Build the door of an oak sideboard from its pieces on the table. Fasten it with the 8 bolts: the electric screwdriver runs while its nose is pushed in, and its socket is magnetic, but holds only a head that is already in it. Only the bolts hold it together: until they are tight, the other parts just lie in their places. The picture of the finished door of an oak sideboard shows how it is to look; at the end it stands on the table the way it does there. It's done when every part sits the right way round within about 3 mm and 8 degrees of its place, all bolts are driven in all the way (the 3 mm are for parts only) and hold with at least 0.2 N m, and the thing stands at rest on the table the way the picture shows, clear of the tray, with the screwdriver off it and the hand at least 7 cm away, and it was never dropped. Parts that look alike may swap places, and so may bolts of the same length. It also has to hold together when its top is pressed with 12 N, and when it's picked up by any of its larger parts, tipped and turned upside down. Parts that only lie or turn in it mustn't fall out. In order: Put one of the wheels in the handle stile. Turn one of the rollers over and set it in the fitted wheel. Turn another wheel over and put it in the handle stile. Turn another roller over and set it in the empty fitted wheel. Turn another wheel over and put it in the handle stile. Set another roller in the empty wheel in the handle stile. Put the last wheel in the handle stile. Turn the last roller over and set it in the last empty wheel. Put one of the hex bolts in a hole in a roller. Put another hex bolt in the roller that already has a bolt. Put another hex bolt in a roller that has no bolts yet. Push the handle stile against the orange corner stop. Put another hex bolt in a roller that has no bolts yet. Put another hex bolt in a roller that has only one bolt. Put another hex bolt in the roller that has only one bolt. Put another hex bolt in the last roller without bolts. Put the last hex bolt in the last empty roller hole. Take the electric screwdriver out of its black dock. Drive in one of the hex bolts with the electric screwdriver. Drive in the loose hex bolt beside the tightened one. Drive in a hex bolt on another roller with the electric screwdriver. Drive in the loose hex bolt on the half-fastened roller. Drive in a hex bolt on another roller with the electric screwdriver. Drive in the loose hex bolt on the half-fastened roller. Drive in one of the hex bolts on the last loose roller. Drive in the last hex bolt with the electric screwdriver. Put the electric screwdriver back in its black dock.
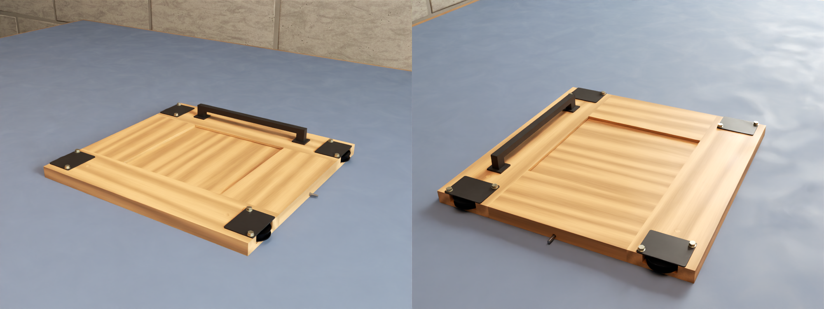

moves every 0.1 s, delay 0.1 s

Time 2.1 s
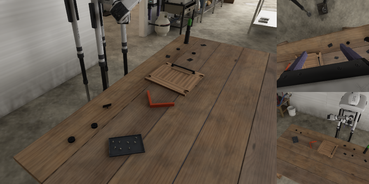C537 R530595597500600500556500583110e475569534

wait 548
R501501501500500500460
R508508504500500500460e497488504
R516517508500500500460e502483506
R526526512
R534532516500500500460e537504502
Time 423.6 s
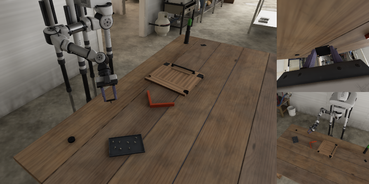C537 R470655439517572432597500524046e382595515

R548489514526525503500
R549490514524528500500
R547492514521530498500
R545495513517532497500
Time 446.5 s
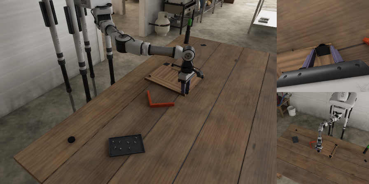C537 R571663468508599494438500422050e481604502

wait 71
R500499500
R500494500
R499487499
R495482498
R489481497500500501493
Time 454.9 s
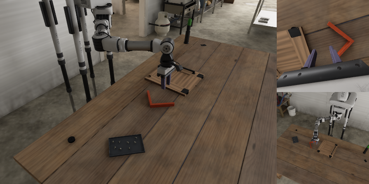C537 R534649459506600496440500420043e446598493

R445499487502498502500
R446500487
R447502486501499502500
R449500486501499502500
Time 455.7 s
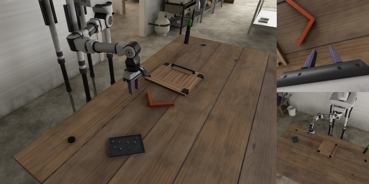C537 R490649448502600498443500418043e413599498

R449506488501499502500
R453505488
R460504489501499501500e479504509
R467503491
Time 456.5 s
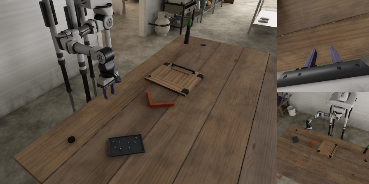C537 R463652442500600500444500417043e398601504

hold
hold
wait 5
B500498500
B500494500
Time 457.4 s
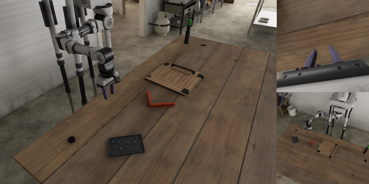C537 R463652442500600500444500417043e398601504

B500488500
B500482500
B500477500
B500472500
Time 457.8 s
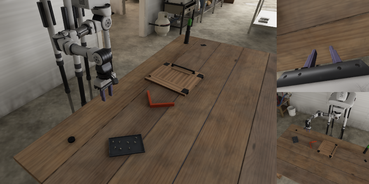C537 R460652437500600500444500417043e394601499

B500468500
B500464500
B500461500
B500458501
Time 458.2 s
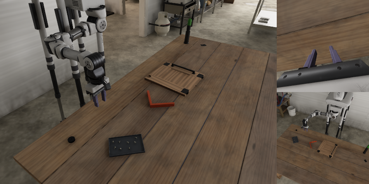C537 R452652425500600500444500417043e386601487

B500456501
B500455500
B500455500
B500456500
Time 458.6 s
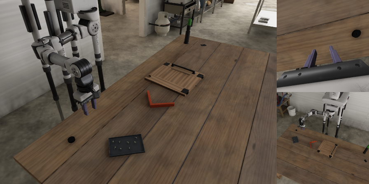C537 R443652411500600500444500417043e379601476

B500457500
B500459500
B500462500
B500465500
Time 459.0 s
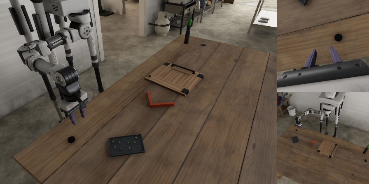C537 R433652397500600500444500417043e369601461

B500469500
B500474501
B500479501
B500484500
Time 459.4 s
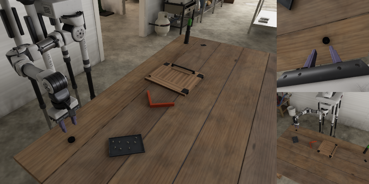C537 R426652386500600500444500417043e361601448

B500489500
hold
hold
hold
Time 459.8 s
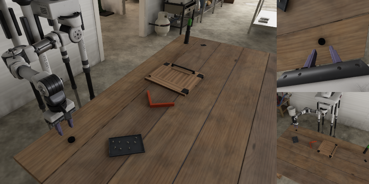C537 R424652384500600500444500417043e359601446

hold
hold
hold
hold
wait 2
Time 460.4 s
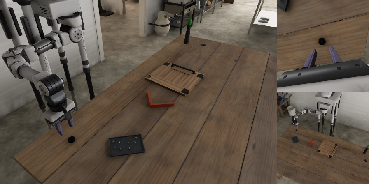C537 R425652384500600500444500417043e359601446

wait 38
R500502500
R500509500
R500518501
R500525501
R500526500
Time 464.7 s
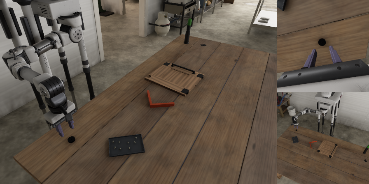C537 R425657384500600500444500417043e359604446

R499523500
R500518500
R500512500
R500508500
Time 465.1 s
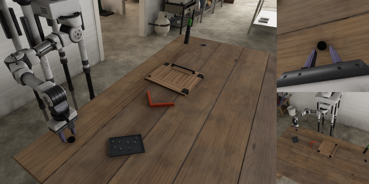C537 R424666384500600500444500417043e359607447

hold
hold
R500500500500500500497
hold
hold
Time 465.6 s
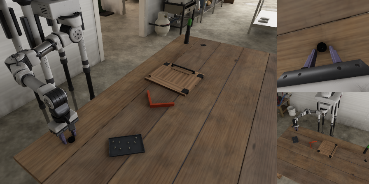C537 R424667384500600500444500417043e359608447

hold
R500500500500500500497
R500500500500500500497
R500500500500500500497
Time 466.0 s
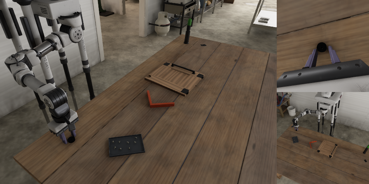C537 R424667384500600500444500417037e359608447

R500500500500500500497
R500500500500500500497
R500500500500500500497
R500500500500500500497
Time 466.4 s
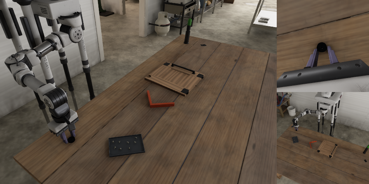C537 R424667384500600500444500417030e359608447

hold
R500500500500500500497
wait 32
R500496500
R500487500
R504479506
R512478517
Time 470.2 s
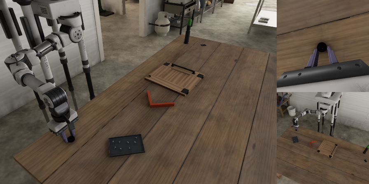C537 R425664384500600500444500417030e359606447

R520481529
R528484539500501500500
R531486544e503499498
R531487545
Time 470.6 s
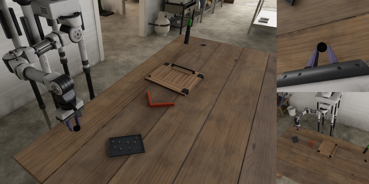C537 R434656397500600500443500417030e358603447

R531488545501501500500
R532488547
R533490549501501500500
R533492549
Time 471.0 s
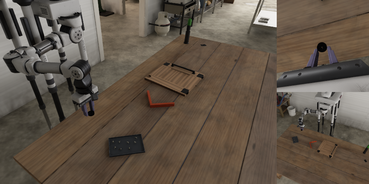C537 R447651416500600500443500418030e362602444

R533494549e522501490
R532496548500501500500
R531497548
R532497548
